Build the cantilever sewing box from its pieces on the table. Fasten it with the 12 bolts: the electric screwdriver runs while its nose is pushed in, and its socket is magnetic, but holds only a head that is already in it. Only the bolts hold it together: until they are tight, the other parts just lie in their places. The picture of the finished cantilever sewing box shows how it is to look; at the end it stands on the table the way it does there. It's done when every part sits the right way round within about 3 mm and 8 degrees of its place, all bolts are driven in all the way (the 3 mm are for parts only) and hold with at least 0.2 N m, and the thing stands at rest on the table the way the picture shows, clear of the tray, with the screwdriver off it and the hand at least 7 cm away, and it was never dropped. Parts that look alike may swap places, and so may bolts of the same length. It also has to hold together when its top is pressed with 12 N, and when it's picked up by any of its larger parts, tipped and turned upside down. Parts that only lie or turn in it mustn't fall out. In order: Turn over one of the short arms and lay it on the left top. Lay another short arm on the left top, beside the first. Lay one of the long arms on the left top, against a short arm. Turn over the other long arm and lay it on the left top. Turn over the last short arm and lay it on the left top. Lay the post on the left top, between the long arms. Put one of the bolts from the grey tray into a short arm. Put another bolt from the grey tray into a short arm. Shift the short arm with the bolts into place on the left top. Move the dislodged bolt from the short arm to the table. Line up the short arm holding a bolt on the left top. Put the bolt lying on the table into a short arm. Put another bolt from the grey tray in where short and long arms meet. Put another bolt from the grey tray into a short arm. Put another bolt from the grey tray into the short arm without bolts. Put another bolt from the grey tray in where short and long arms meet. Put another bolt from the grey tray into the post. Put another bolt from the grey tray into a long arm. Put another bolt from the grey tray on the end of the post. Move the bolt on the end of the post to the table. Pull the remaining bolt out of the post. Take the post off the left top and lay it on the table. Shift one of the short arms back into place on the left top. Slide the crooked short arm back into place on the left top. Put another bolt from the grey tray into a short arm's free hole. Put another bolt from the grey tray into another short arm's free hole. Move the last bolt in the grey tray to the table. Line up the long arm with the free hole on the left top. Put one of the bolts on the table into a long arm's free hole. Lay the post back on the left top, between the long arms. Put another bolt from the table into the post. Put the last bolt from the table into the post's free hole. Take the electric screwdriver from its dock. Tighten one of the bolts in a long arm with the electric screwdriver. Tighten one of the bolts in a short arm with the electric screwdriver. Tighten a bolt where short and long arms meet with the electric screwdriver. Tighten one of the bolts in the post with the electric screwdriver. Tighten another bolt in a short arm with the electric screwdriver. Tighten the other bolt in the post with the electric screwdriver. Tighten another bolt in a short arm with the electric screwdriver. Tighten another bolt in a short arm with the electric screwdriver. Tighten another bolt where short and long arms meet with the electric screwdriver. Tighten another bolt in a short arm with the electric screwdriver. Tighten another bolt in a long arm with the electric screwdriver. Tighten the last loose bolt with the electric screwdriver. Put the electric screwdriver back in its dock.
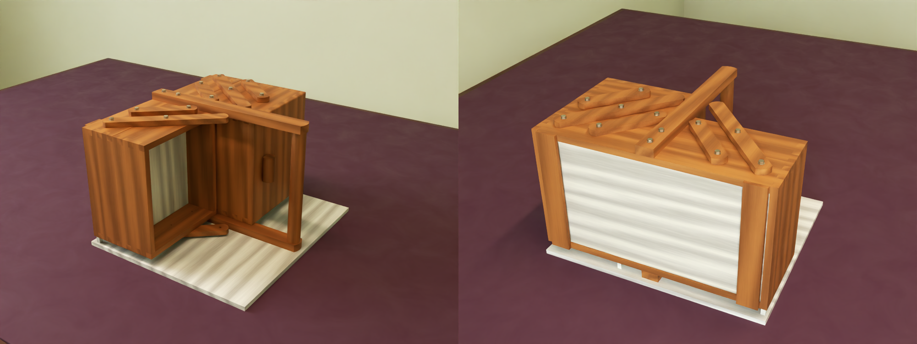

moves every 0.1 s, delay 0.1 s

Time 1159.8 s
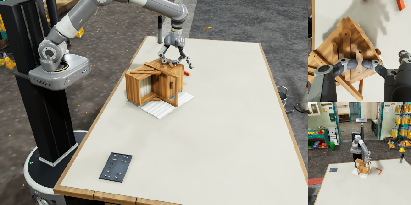C533 R525668605487599499599513511010t500483658i530613666m500516660r470613666e440571591

hold
hold
hold
hold
hold
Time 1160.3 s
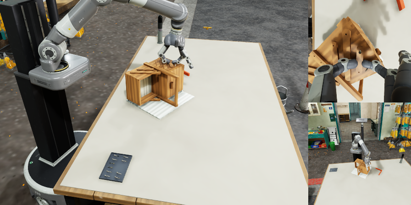C533 R525668605487599499599513511010t500483658i530613666m500516660r470613666e440571591

hold
hold
hold
hold
hold
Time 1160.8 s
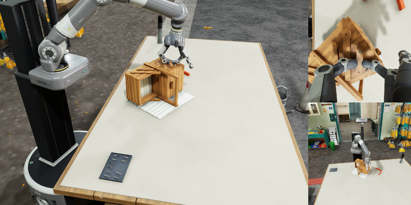C533 R525668605487599499599513511010t500483658i530613666m500516660r470613666e440571591

hold
hold
hold
hold
hold
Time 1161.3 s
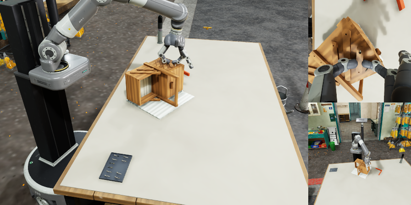C533 R525668605487599499599513511010t500483658i530613666m500516660r470613666e440571591

hold
hold
hold
hold
hold
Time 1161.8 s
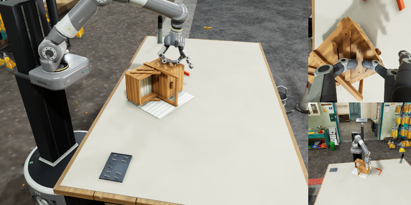C533 R525668605487599499599513511010t500483658i530613666m500516660r470613666e440571591

hold
hold
hold
hold
hold
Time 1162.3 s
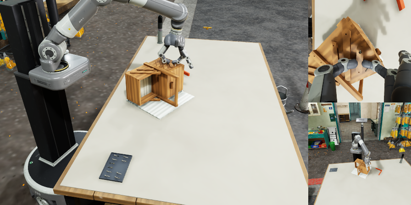C533 R525668605487599499599513511010t500483658i530613666m500516660r470613666e440571591

hold
hold
hold
hold
hold
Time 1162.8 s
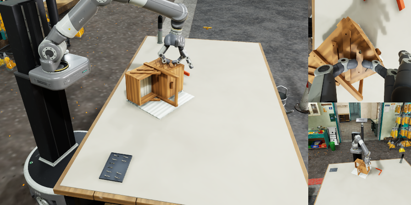C533 R525668605487599499599513511010t500483658i530613666m500516660r470613666e440571591

Rm500498500
hold
hold
Rm500498499
Rt500502499
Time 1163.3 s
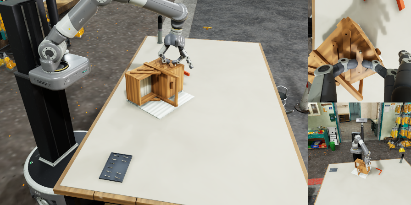C533 R525668605487599499599513511009t500483658i530613666m500516660r470613666e440571591

hold
hold
hold
hold
hold
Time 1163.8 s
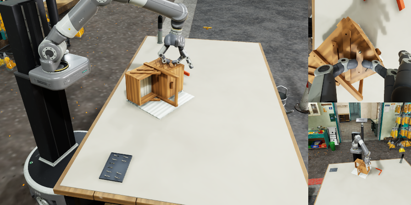C533 R525668605487599499599513511009t500483658i530613666m500516660r470613666e440571591

hold
hold
hold
hold
hold
